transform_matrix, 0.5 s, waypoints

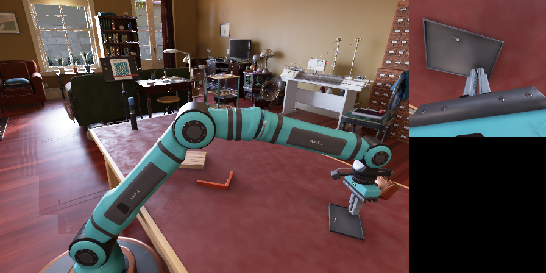R 418 -854 25, 1 0 -100, 90 44 0, 6. Base. Camera -397 -642 578, 85 36 -38, 39 -92 0
matrix: -0.435 0.900 0.006 0.418 0.900 0.435 -0.003 -0.854 -0.005 0.004 -1.000 0.025; gripper: 0.006
base: 0.000 0.000 0.000

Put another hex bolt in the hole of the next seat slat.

matrix: 0.195 0.981 -0.006 0.421 0.981 -0.195 -0.006 -0.849 -0.007 -0.004 -1.000 0.029; gripper: 0.007
